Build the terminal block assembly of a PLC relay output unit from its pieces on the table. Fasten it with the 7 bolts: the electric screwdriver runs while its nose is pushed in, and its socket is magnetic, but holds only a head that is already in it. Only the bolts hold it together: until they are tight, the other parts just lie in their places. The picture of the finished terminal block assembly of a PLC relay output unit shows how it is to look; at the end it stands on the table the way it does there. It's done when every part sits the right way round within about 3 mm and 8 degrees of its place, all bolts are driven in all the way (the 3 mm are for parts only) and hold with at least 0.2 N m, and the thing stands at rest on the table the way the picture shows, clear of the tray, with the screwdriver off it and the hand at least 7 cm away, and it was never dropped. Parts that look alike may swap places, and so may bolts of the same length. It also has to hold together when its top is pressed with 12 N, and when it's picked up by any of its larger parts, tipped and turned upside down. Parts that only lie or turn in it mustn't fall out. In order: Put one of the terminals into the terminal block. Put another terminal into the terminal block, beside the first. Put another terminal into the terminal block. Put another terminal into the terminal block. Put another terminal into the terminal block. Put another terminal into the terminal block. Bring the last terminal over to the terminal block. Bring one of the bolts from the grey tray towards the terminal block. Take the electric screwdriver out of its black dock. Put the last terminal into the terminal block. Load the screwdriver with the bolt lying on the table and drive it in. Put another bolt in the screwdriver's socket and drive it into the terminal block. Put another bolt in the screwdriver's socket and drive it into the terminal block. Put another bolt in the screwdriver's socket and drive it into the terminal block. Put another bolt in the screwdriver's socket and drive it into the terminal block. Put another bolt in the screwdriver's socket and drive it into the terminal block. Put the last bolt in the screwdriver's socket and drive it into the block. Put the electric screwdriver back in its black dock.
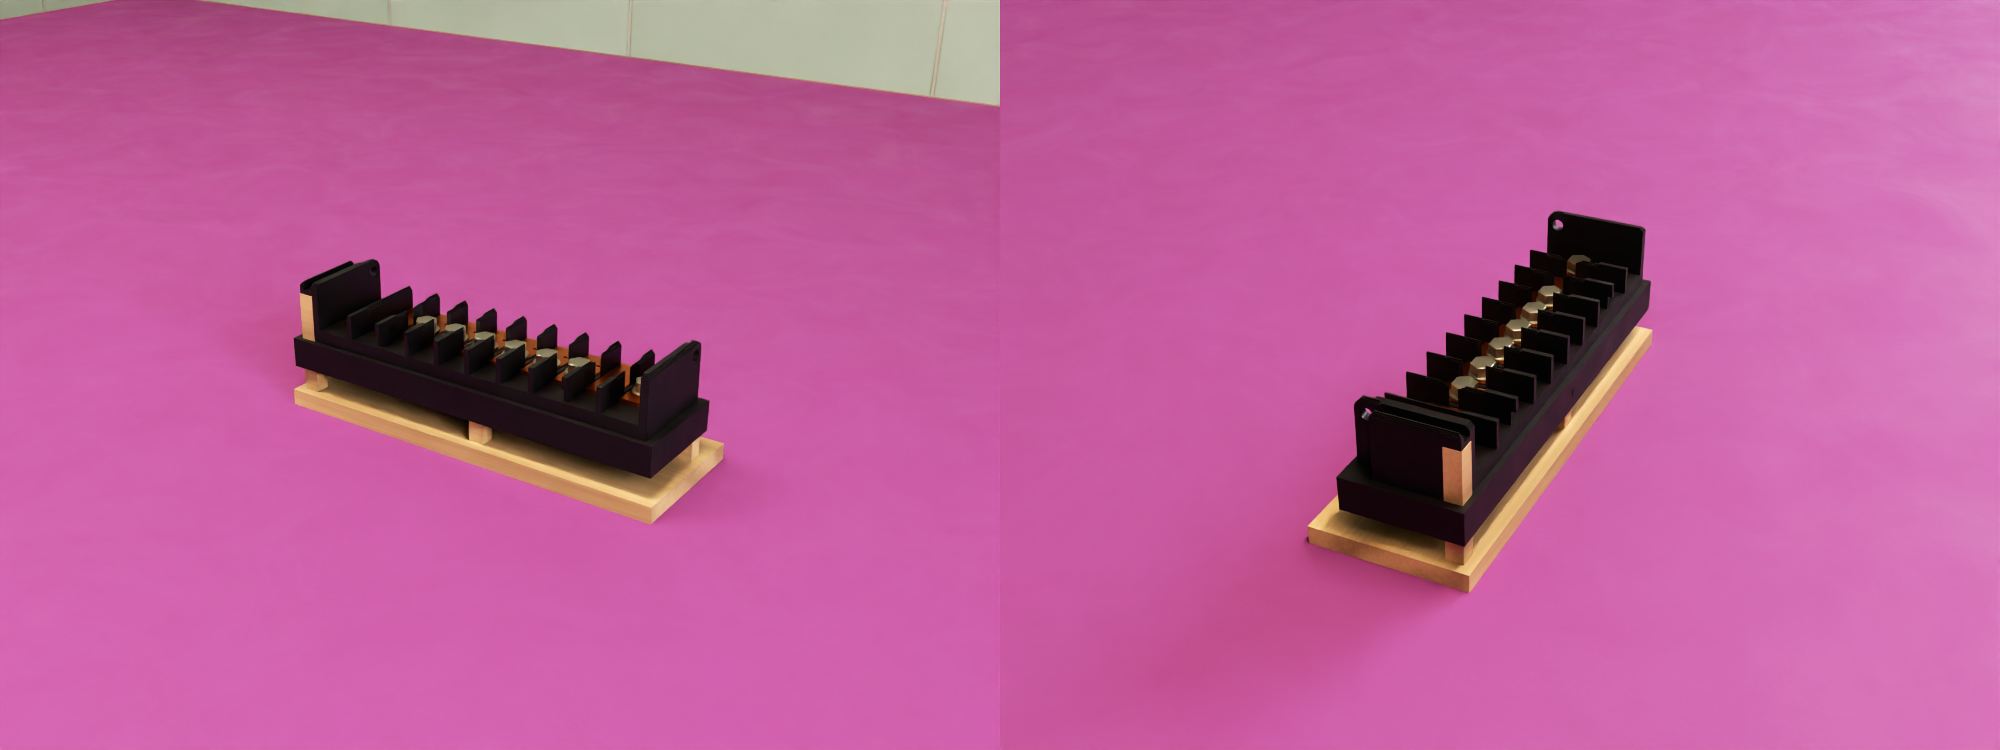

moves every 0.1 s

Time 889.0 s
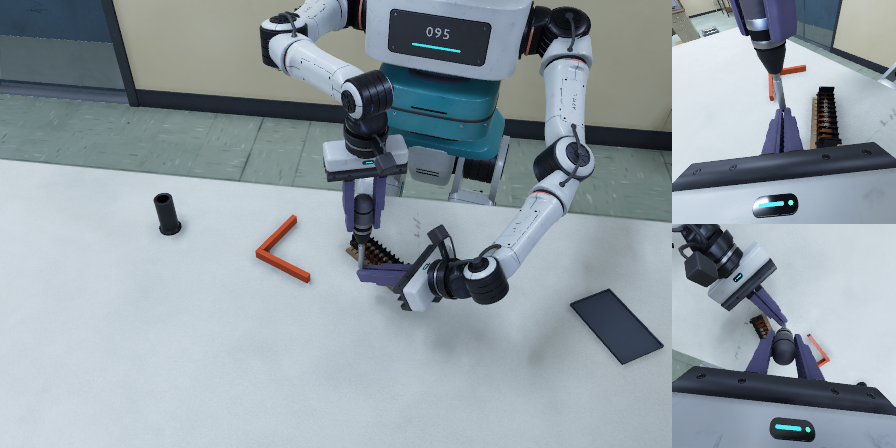C544 R509695448501600495402500479035e472639512 L508721449430552548556498583003e600679473

L500500500500500500540
L500500500500500500540
L500500500500500500522
hold
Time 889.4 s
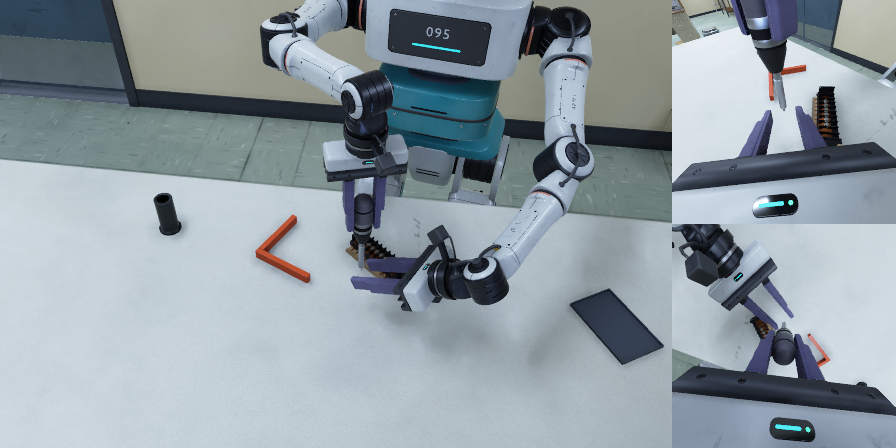C544 R509695448502600495402501479035e472639512 L508721449430552548556498583053e600679473

hold
hold
hold
L502500499
L504501497
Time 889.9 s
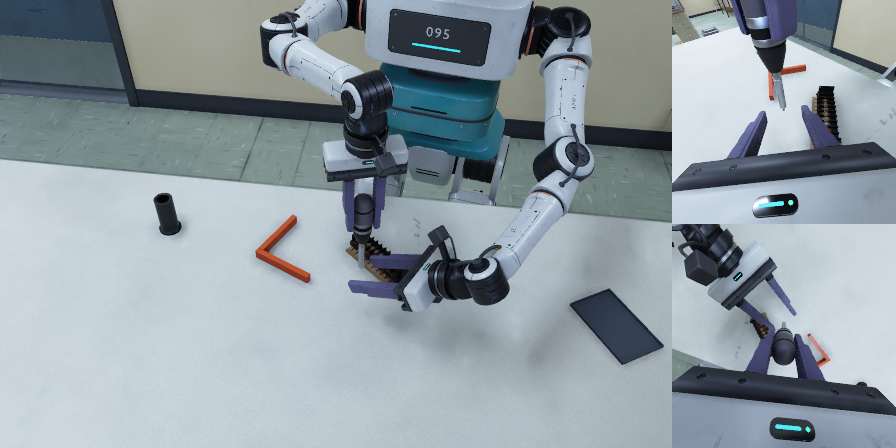C544 R509695448502600495402501479035e472639512 L508721448430552548556498583064e600679473

R501499502 L509500497500501499500
R501499504 L515499500499503499500
R501500511e488497505 L521498507498506498500
R501501520 L524498517498510497500
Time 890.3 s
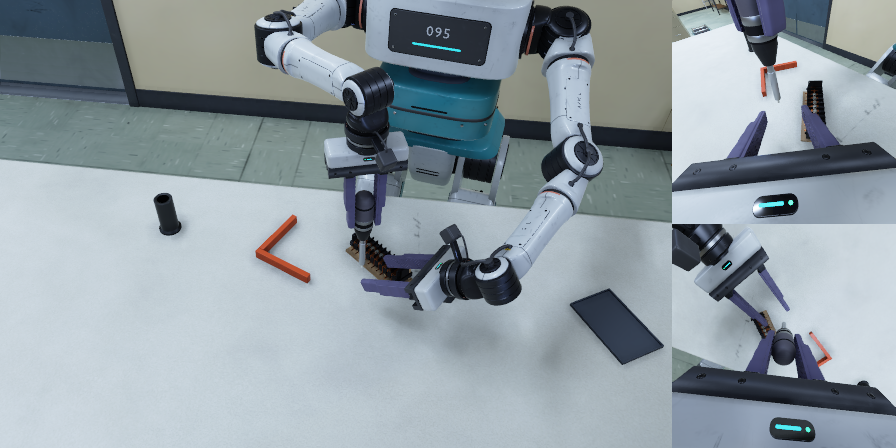C544 R509696452501600495402500479035e470638513 L516721450435555552561498579064e603678472

R501500531 L522500525497513497500
R503499542500500500500 L518505530498513498500
R503500546 L511510530499511498500
R502503543 L504516524499507499500
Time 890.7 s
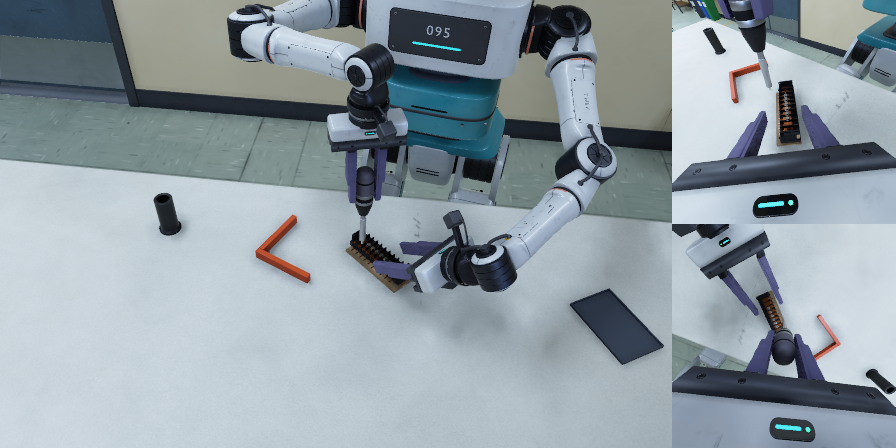C544 R510696469501600493402500479035e457639519 L522724463446559560574498568064e610679473

R501507533 L498517517500504500500
R501509522 L495516511e497505502
R500509512 L494513506
R500509505 L495508503
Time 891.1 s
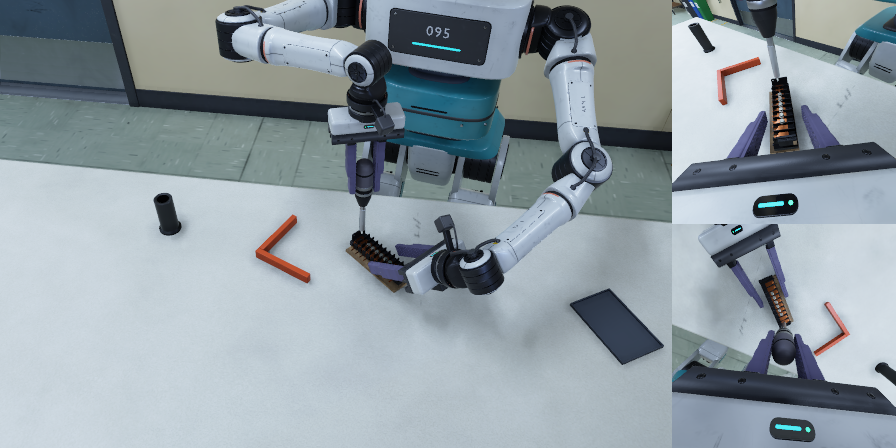C544 R510701478501600495402500479035e451641523 L520730467448559562575498566064e609682474

R499507501 L497504502
R499505500
R500503500 L500501500
R500503500
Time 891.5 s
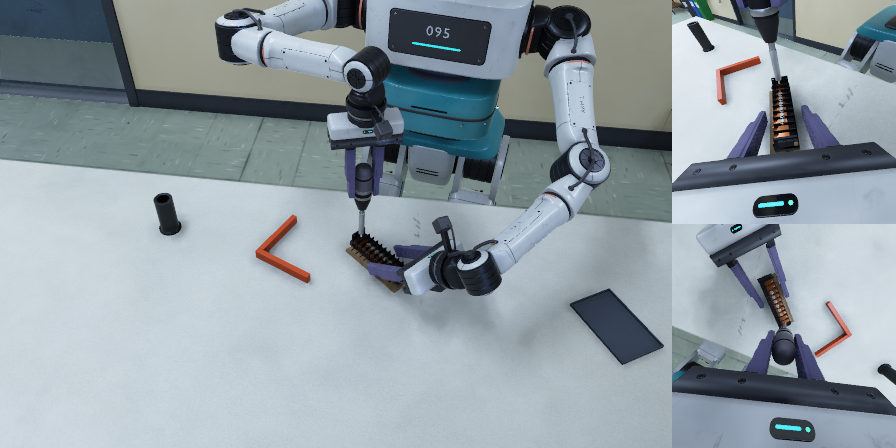C544 R510703478501600495402500479035e450643523 L520731467448559562575498566064e609683474

hold
hold
L500499500500500500460
L500499500500500500460
L500500500500500500460
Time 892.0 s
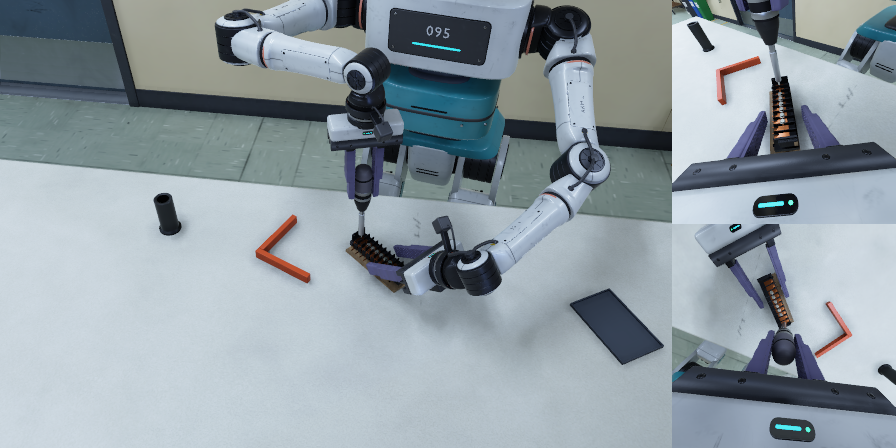C544 R510704478501600495402500479035e450643523 L520731467448559562575498566057e609683474

hold
L500500500500500500460
L501500500500500500490
L501500500500500500490
L500500500500500500490
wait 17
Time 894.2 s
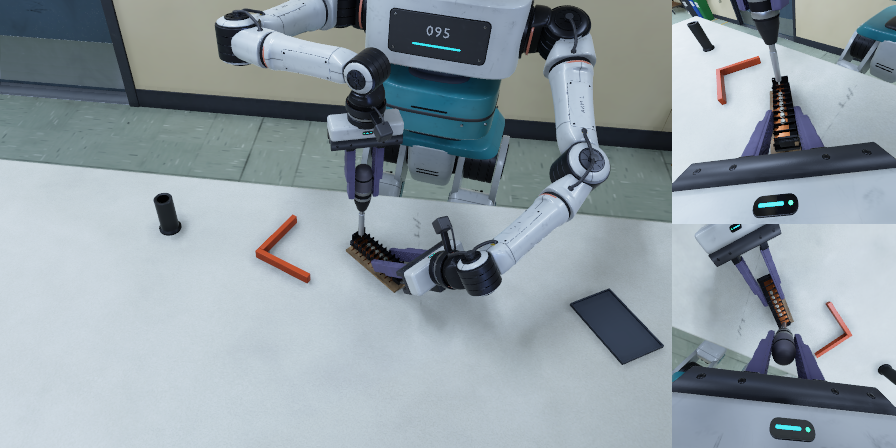C544 R510704478501600495402500479035e450643523 L520731467448559562575498566038e608683474

hold
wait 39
R500500500
hold
R500501500
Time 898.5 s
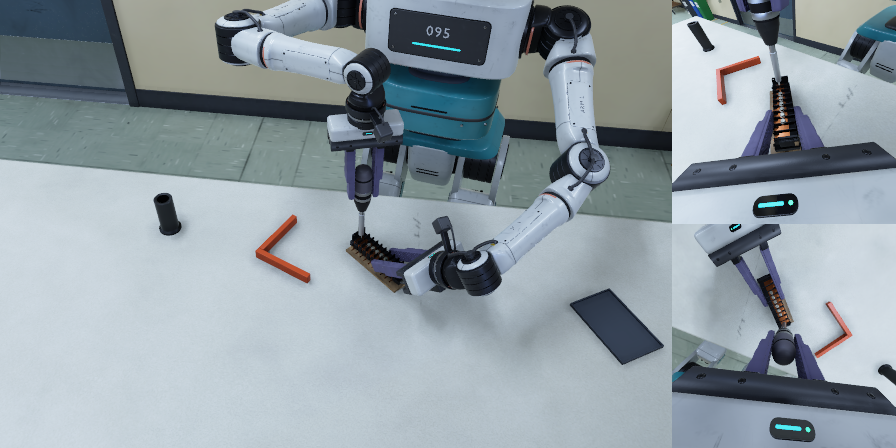C544 R510704478501600495402500479035e450643523 L520731467448559562575498566038e608683474

R500502500
R500502500
R500501501
R500501501
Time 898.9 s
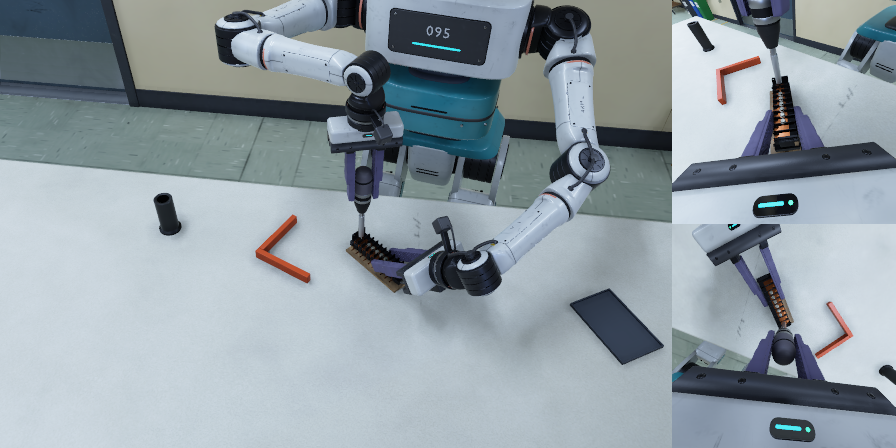C544 R510705478501600495402500479035e450644523 L520731467448559562575498566038e608683474

hold
R500500500
hold
R500500500
R501500500
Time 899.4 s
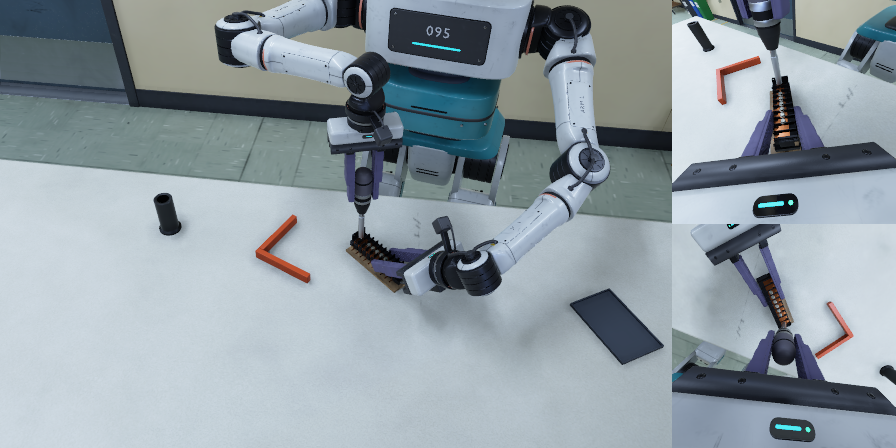C544 R510706478501600495402500479035e450644523 L520731467448559562575498566038e608683474

R501500500
hold
hold
hold
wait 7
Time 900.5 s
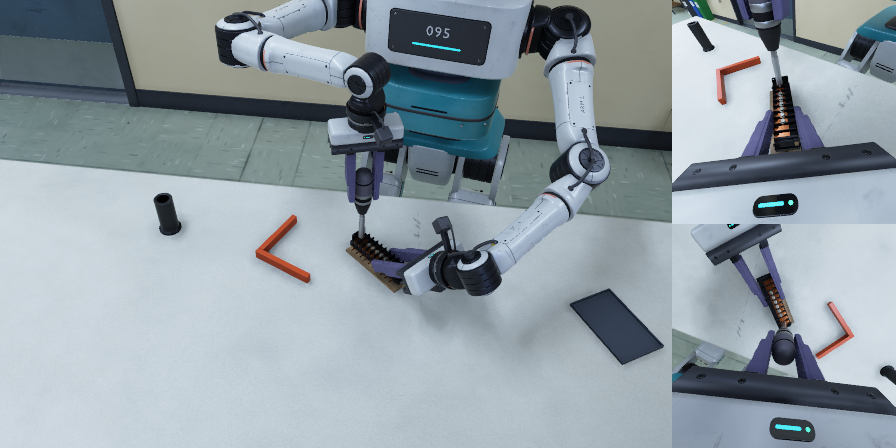C544 R510706478501600495402500479035e450644523 L520731467448559562575498566038e608683474

hold
hold
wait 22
R500500500
R500501500
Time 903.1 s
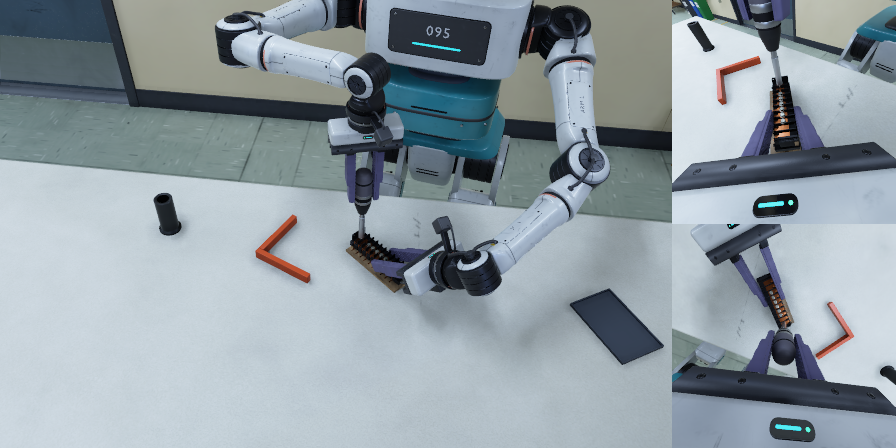C544 R510706478501600495402500479035e450644523 L520731467448559562575498566038e608683474

R500501501
R499502500
R498502499
R499502498
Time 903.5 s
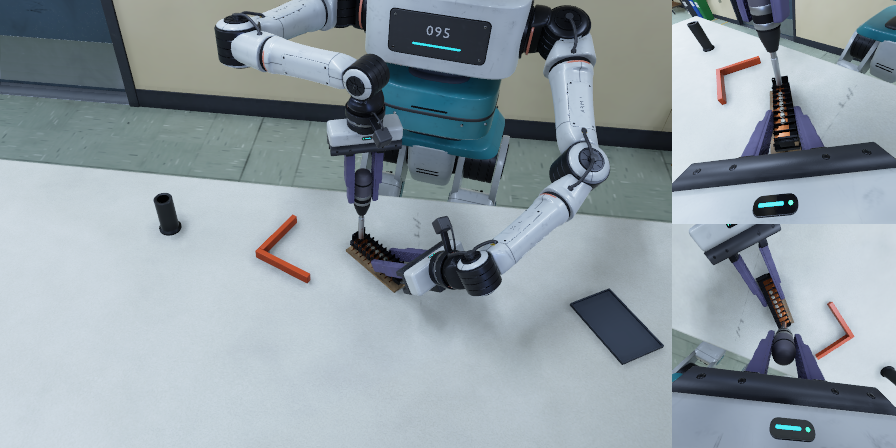C544 R510706478502600495402501479035e450644523 L520731467448559562575498566038e608683474

R501501498
R503502499
R503502501
R503501503
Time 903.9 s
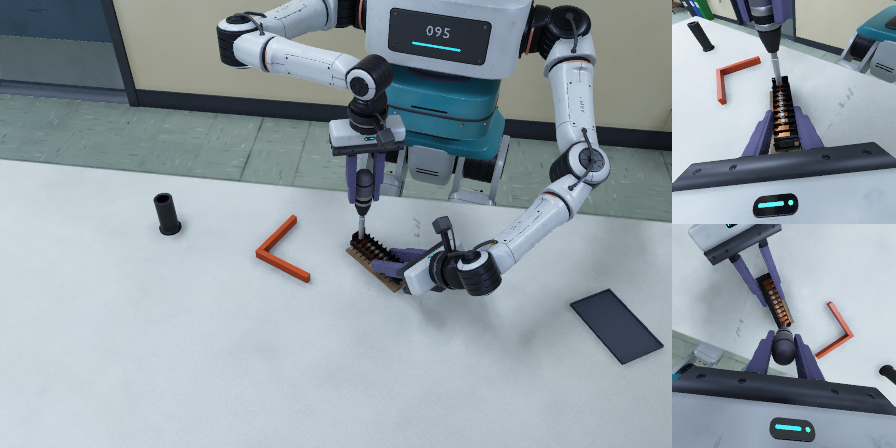C544 R511706478500600495402499479035e451644522 L520731467448559562575498566038e608683474

R501501504
R499502503
R498503502
R498502500
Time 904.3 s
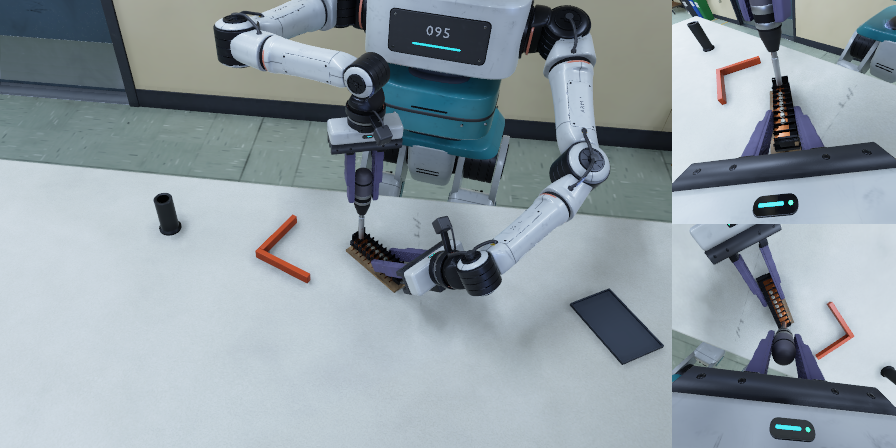C544 R510707478501600493402500479035e449644524 L520731467448559562575498566038e608683474

R498502498
R499502498
R501502499
R501502500
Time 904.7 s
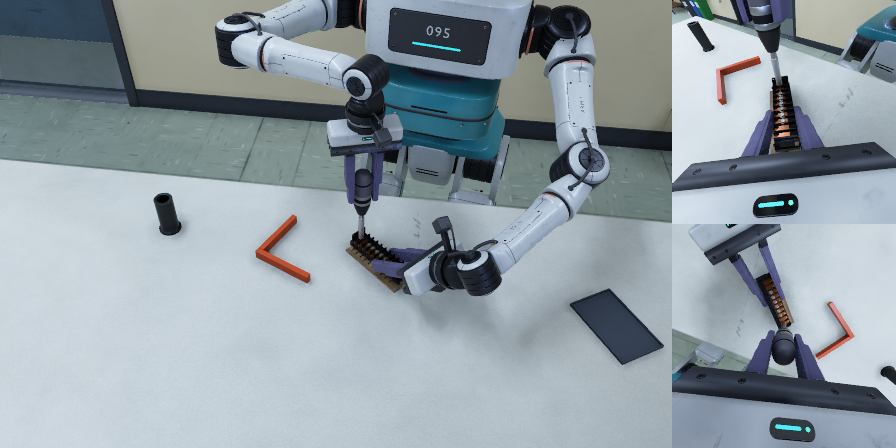C544 R510706478501600495402500479035e450645523 L520731467448559562575498566038e608683474

R501503501
R500504501
R500505500
R500505500
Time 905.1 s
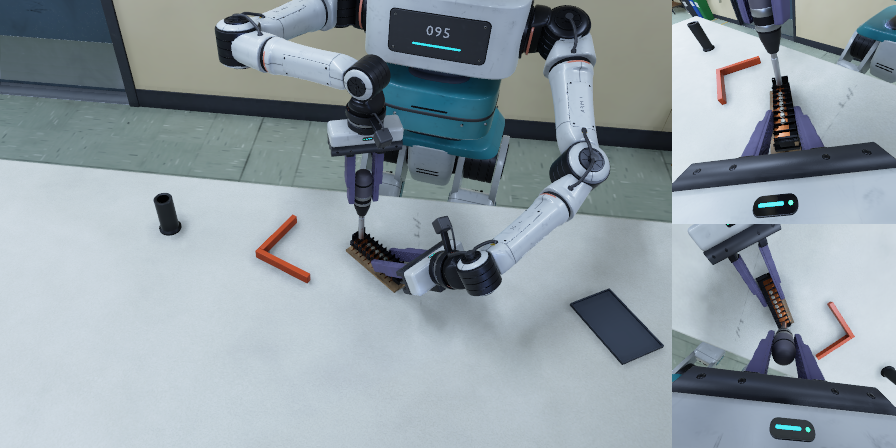C544 R510707478501600495402500479035e450645523 L520731467448559562575498566038e608683474

hold
R500505500
hold
hold
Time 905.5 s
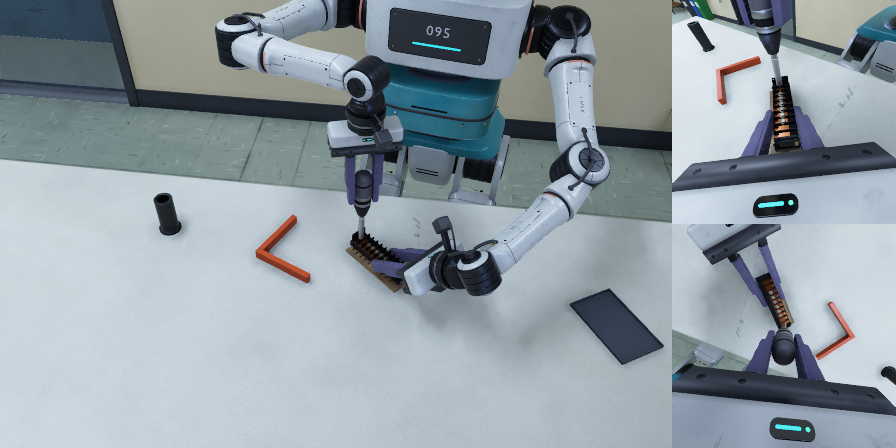C544 R510707478501600495402500479035e450645523 L520731467448559562575498566038e608683474

R500505500
hold
R499505501
hold
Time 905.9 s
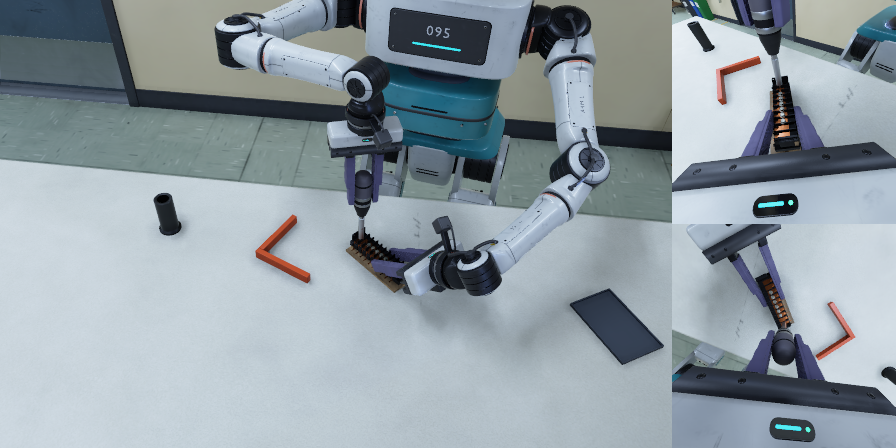C544 R510708478501600494402500479035e449645523 L520731467448559562575498566038e608683474

R500505500
R500505500
hold
R500505501
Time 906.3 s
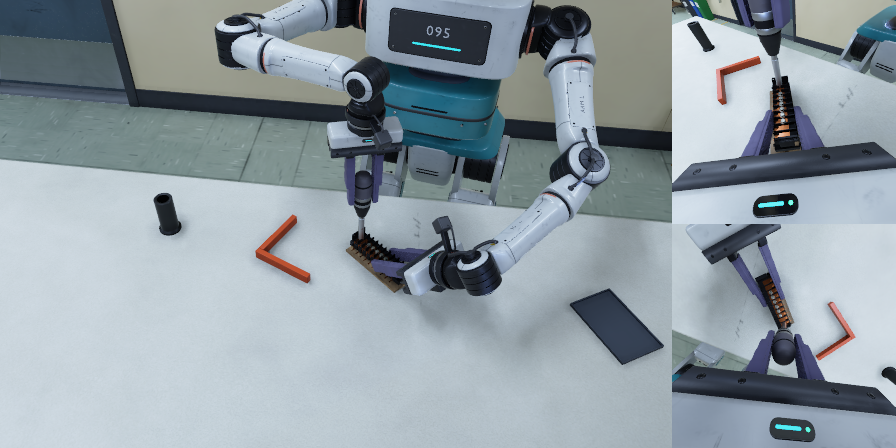C544 R510708478501600495402500479035e450645523 L520731467448559562575498566038e608683474

hold
L500501500499500499500
R500505500
L500502500499500499500
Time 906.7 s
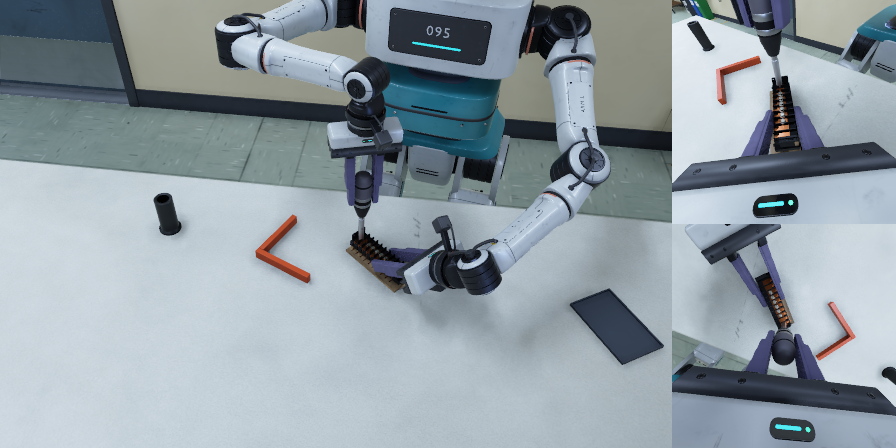C544 R510708478501600495402500479035e450645523 L520731467448559561575498566039e609683474

R500505500
R500505501
hold
hold
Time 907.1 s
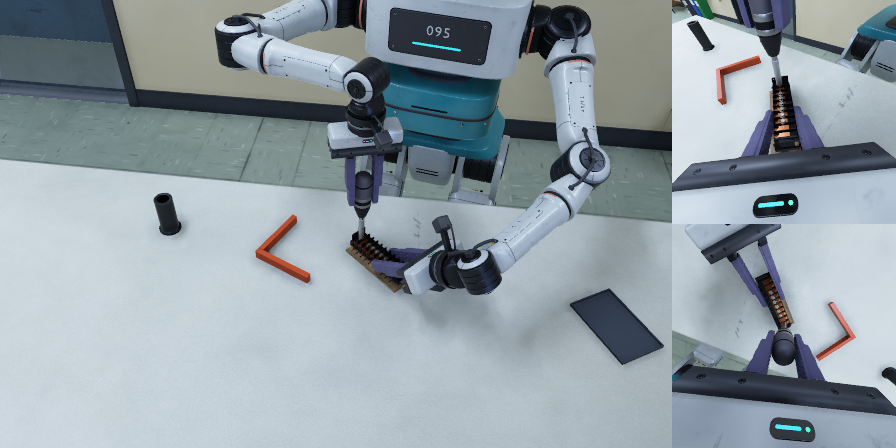C544 R510708478501600494402500478035e449645523 L520731467448559561575498566039e609683474

hold
hold
hold
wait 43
R500503500
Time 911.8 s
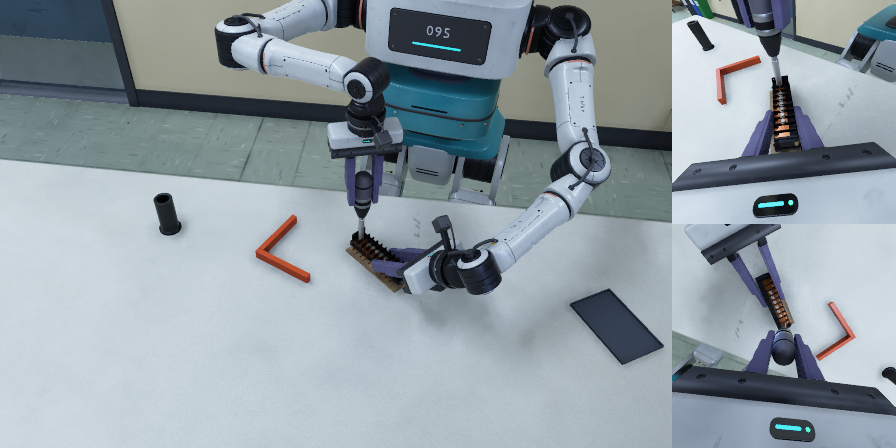C544 R510708478501600494402500479035e449645523 L520731467448559561575498566038e609683474

R500501500
R500498500
R500496500
R500495500
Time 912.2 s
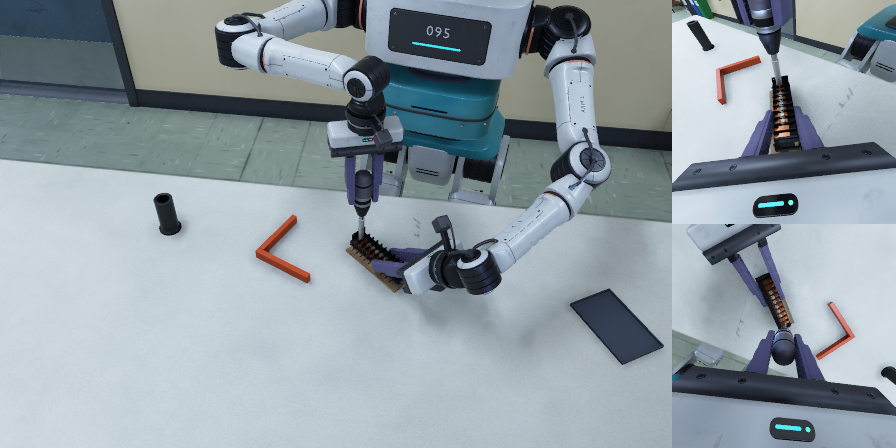C544 R510707478501600495402500479035e450645523 L520731467448559561575498566038e609683474

R500491500
R501489500
R501492500
R500494500
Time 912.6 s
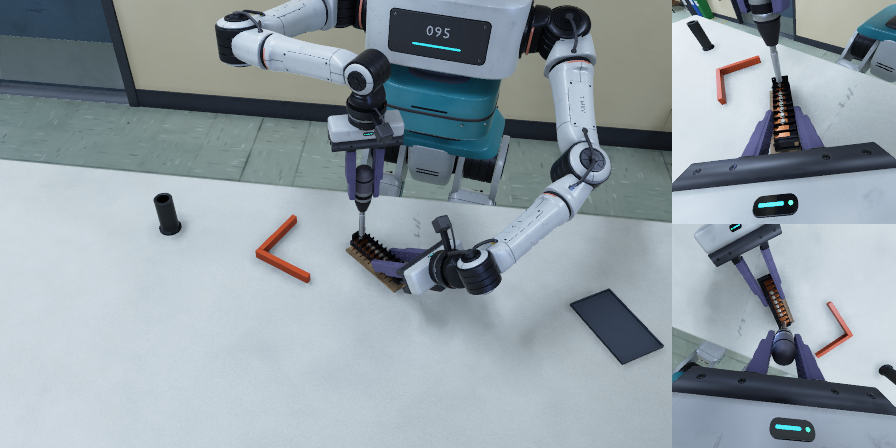C544 R510704478501600495402500479035e450643523 L520731467448559561575498566038e609683474

R500496500 L500502500499500499526
hold
hold
hold
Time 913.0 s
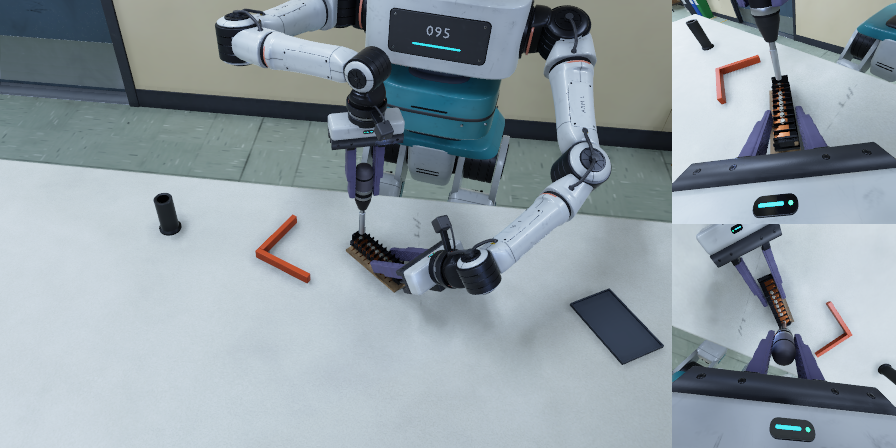C544 R510703478501600495402500479035e450643523 L520732467448560561575498566055e609683474

hold
hold
R500497500 L501498499
R500494500 L502494497
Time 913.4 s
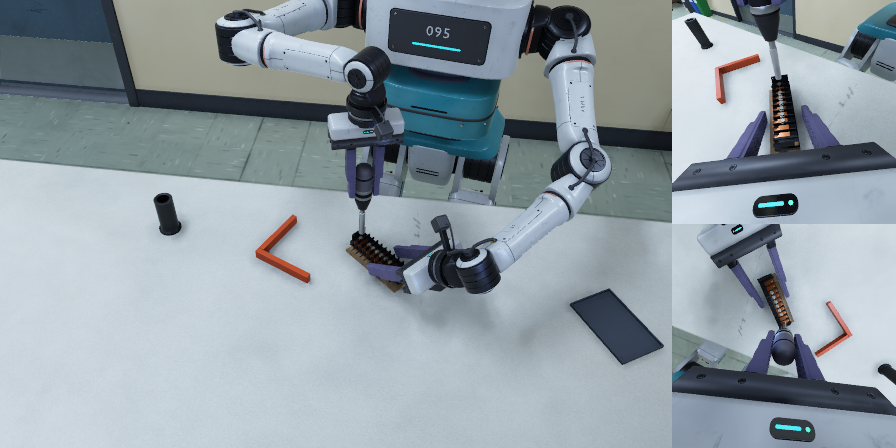C544 R510703478501600495402500479035e450643523 L520732467448560561575498566064e609682474

R496490500500503500500e499492503 L505488494
R489487501500507500500 L509482491
R480485503500514500500 L515477490499499497500
R470485505500522500500 L521474491498497493500
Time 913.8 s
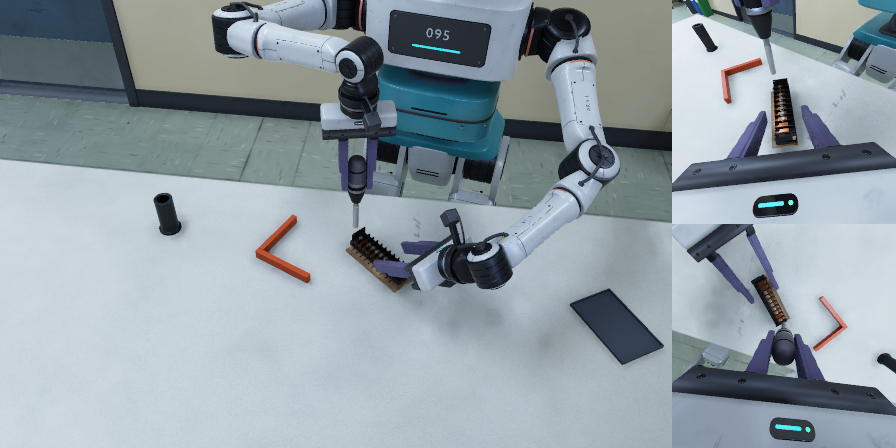C544 R506698478501600495400500491035e448640526 L524724464449562560574497567064e613679472

R462487507500528500500 L530475493496495488500
R455490508501533500500 L538478496494492483500
R450492508501536501500 L545480499492489480500
R448492508500537501500 L550483501491488479500e542469504
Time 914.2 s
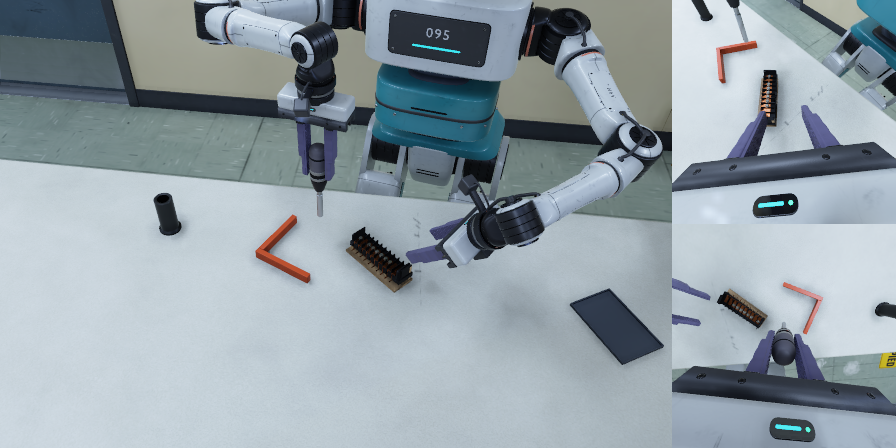C544 R486693481498600495408500539035e437639537 L539714462459578547563487576064e629668471

R449492508500537501500 L551483502490487479500
R449492509500537501500 L551482502490486479500
R450492508500537500500 L552483502489485480500
R451491506500536500500 L553483502488485481500
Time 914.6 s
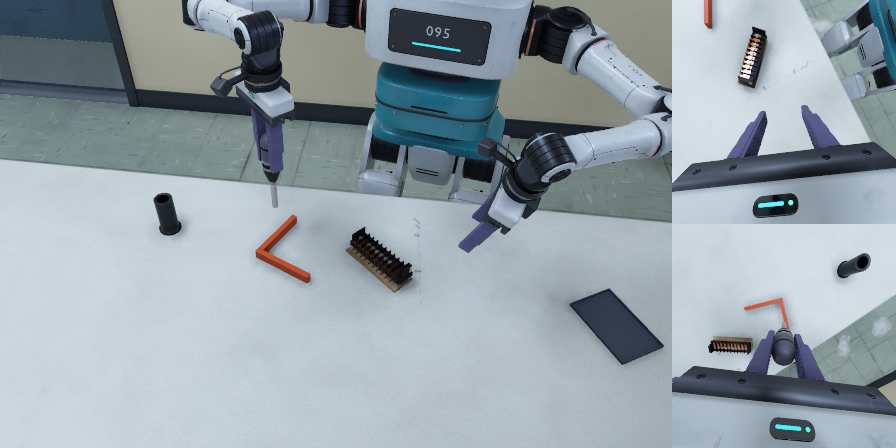C544 R463690483496600497445500583035e429639549 L561707463477594525540485591064e646656476

R451492507501536501500 L551484502488485482500
R452493508501537501500e493497519 L545485501488486484500
R452494509500537501500 L536486501489488487500
R451494508500536501500 L528488502492491491500
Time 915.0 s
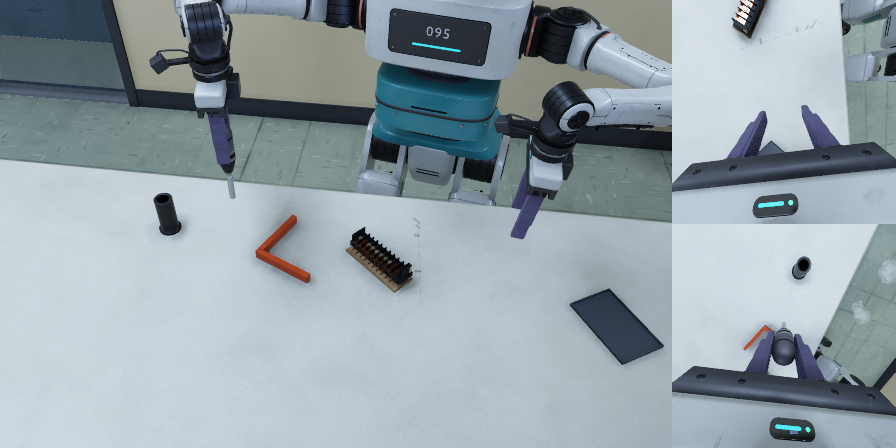C544 R441687486495600501499499600035e426638558 L580702463497600504516497599064e656649482

R451495507500536501500 L520492502495494494500
R451494507500537501500
R452494507500535501500 L502499500
R455496507500532501500
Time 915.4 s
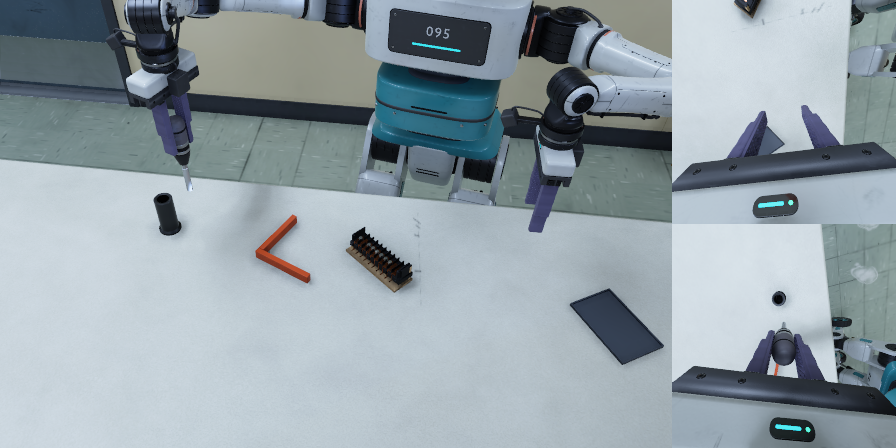C544 R418685489496600504552499585035e425638561 L585700463502600499511501599064e658648483

R462500506500527501500 L500500500500500500500
R473504505500519501500
R485507503500511501500
R494507501500505501500
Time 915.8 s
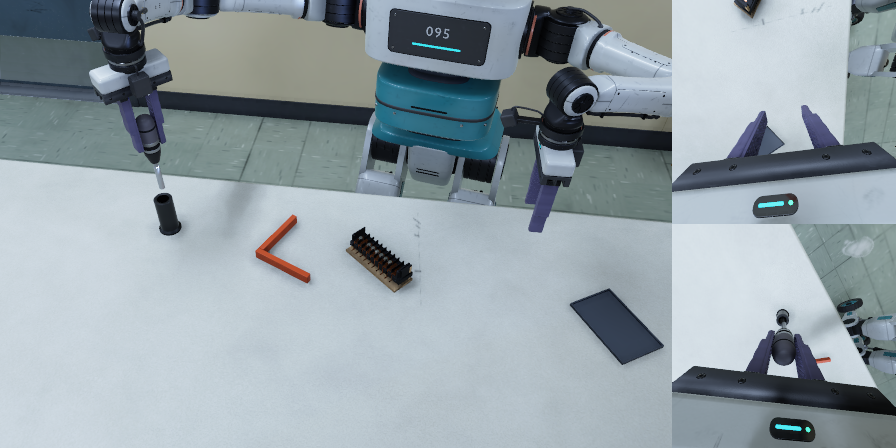C544 R405687491497600505576499565035e425639561 L585700463502600499511501599064e658648483

R499505501
hold
hold
hold
hold
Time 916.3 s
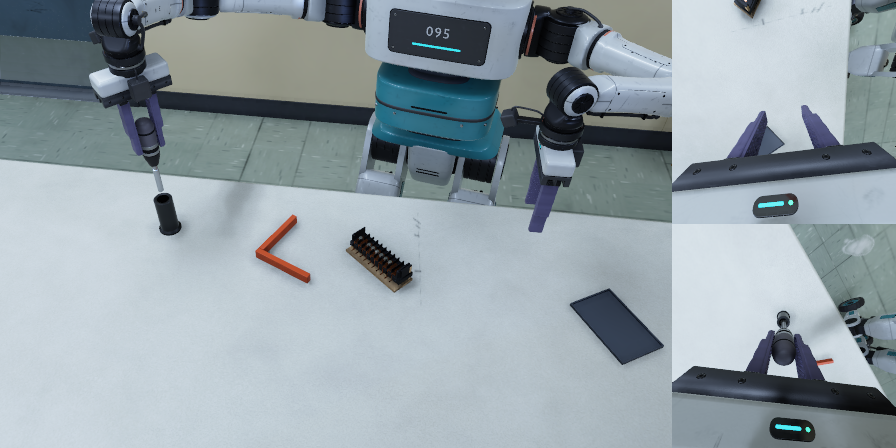C544 R404688492497600505577499564035e424639562 L585700463502600499511501599064e658648483

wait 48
R500500500
R500503499
R500507499
R500512500499500500500
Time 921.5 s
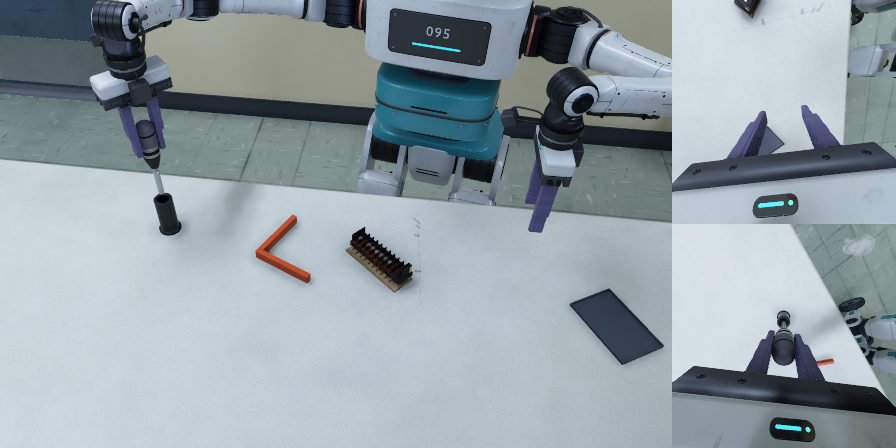C544 R404690491497600505577499564035e424640562 L585700463502600499511501599064e658648483

R499517501e497504507
R499521501
R500523500
R500526500
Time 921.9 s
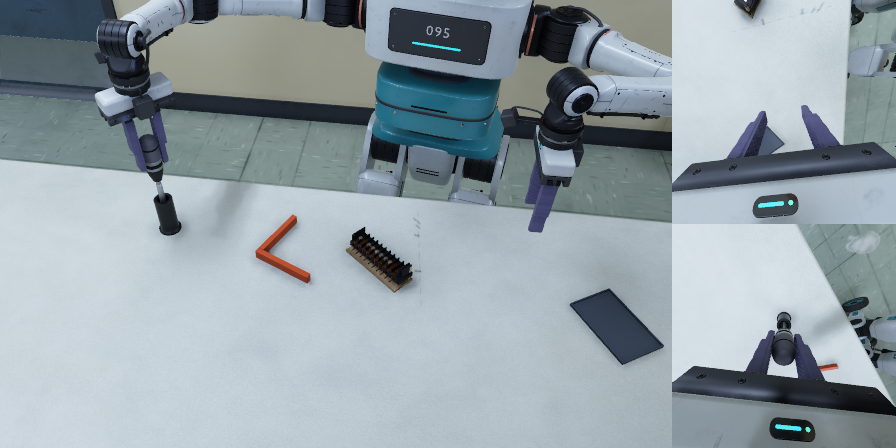C544 R404700491497600504577500564035e423643565 L585700463502600499511501599064e658648483

R499526500
R499524500
R500519499
R500513499
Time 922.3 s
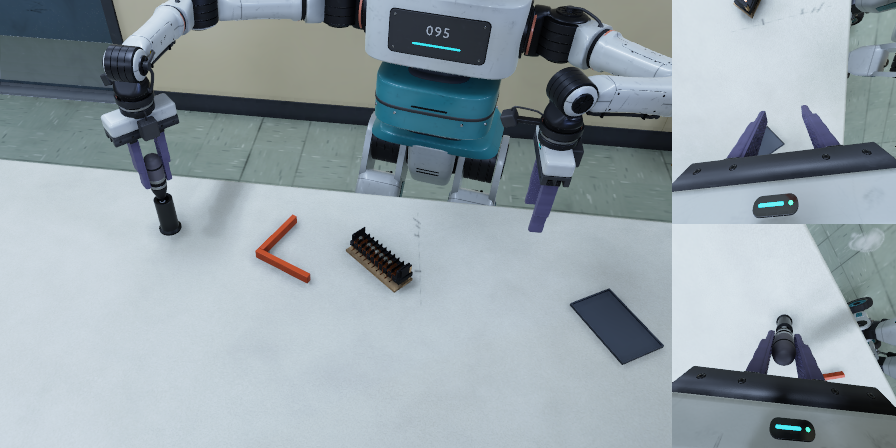C544 R404711491497600504577500564035e422647566 L585700463502600499511501599064e658648483

R500509500
R500505501
R500503500
hold
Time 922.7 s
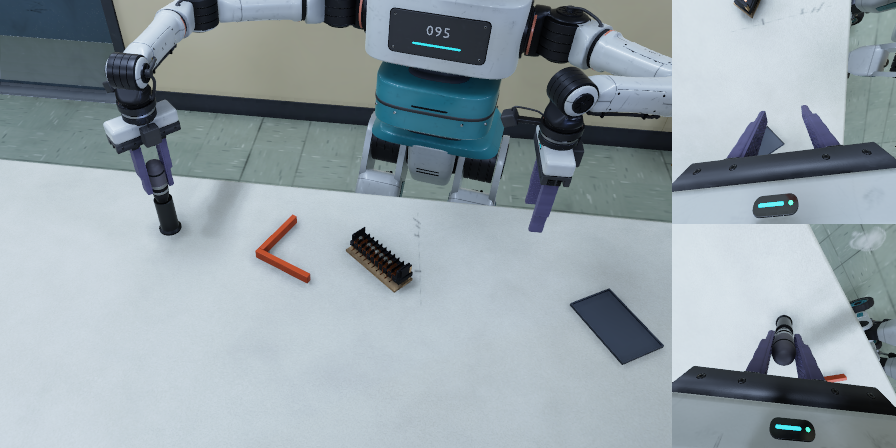C544 R404714491497600504577500564035e422648566 L585700463502600499511501599064e658648483

R499500500
hold
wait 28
R499500500500500501535
hold
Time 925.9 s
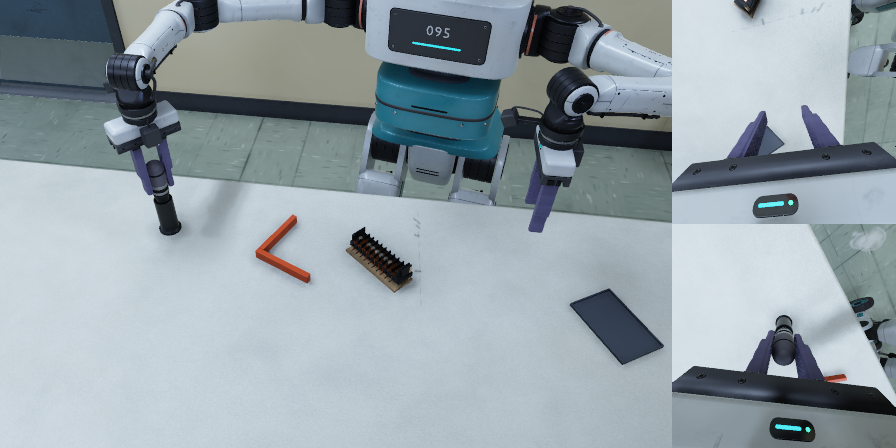C544 R404714491497600504577500564035e422648566 L585700463502600499511501599064e658648483

hold
hold
hold
hold
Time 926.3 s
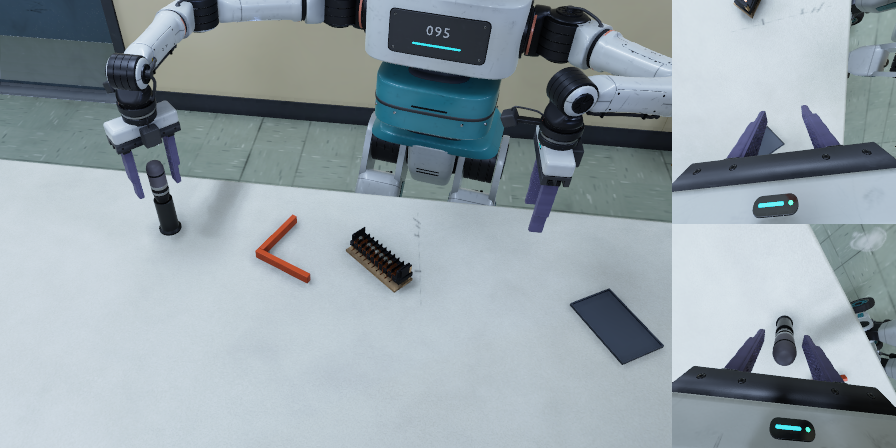C544 R404714491496600504577500564070e422648566 L585700463502600499511501599064e658648483

hold
hold
R500498500
R501493500
R501486500
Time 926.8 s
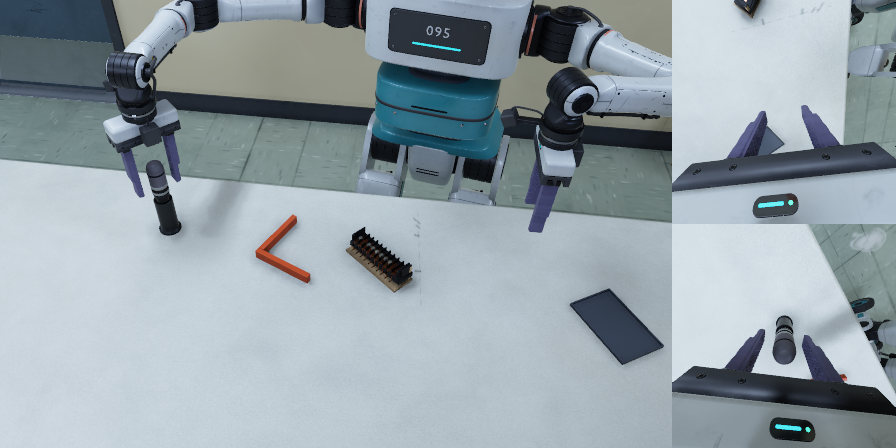C544 R404712491496600504577500564070e422648566 L585700463502600499511501599064e658648483

R500480500
R500473501
R501467501
R501466501
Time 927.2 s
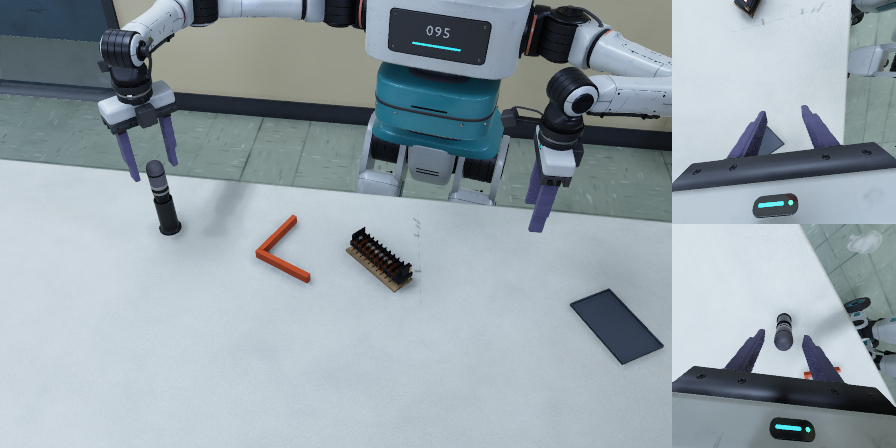C544 R404701492496600504577500564070e423644565 L585700463502600499511501599064e658648483

R500469501
R499476501
R499484500
R500491500
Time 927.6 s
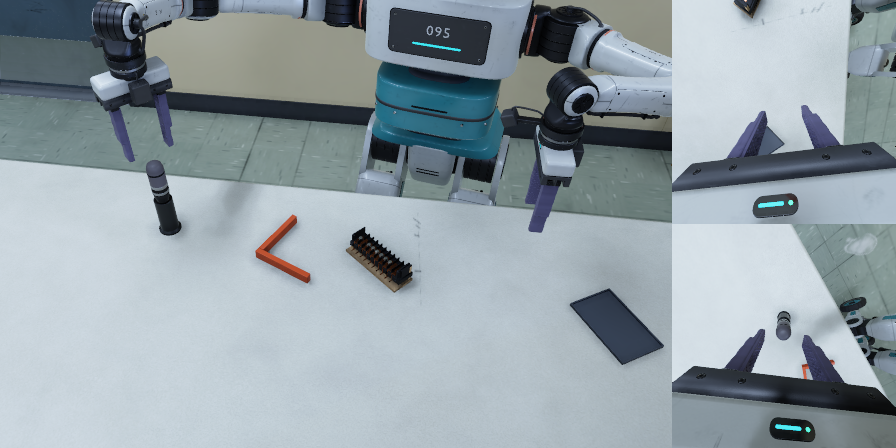C544 R404690492497600504577500564070e424640563 L585700463502600499511501599064e658648483

hold
hold
hold
hold
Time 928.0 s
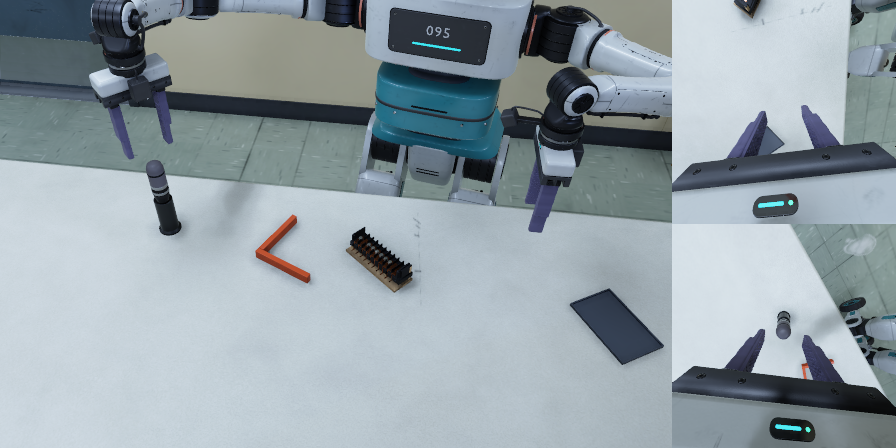C544 R404689492496600504577500564070e424640563 L585700463502600499511501599064e658648483

hold
hold
hold
hold
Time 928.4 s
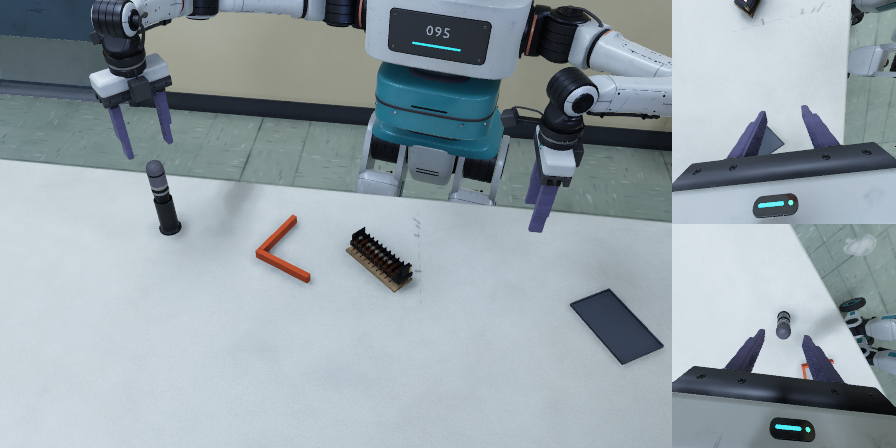C544 R404689492496600504577500564070e424640563 L585700463502600499511501599064e658648483

hold
hold
hold
hold
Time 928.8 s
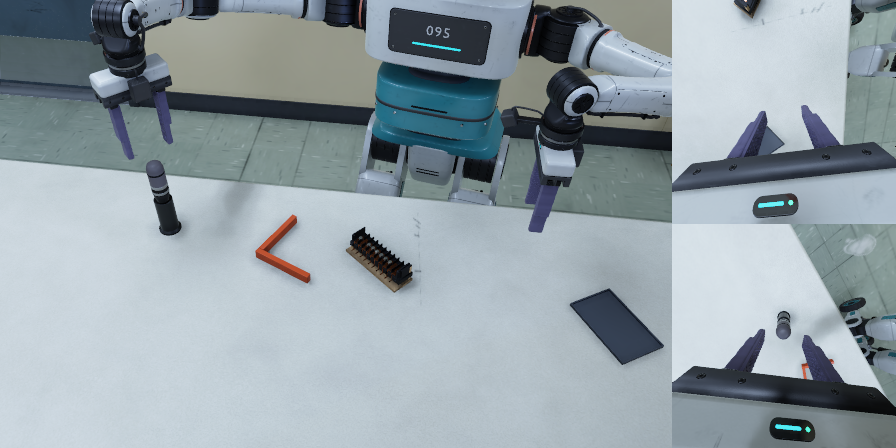C544 R404689492496600504577500564070e424640563 L585700463502600499511501599064e658648483

done
